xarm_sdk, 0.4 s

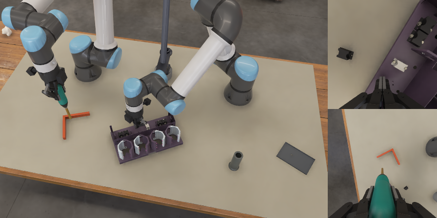R 469 -326 1096, 0 2 -100, -100 8 1, 36. L 378 -55 806, 0 -1 -100, 48 87 0, 0. Camera 1122 219 2011, -58 -11 -81, -19 98 0
right.set_servo_cartesian([468.9, -326.0, 1095.8, 179.6, 1.1, -94.6])
right.set_gripper_position(355)
left.set_servo_cartesian([378.2, -55.4, 806.5, -179.7, 0.5, 151.0])
left.set_gripper_position(0)

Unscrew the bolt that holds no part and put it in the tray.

right.set_servo_cartesian([468.9, -326.0, 1096.9, 179.6, 1.1, -94.6])
right.set_gripper_position(262)
left.set_servo_cartesian([377.9, -54.4, 802.4, -179.6, 0.4, 198.0])
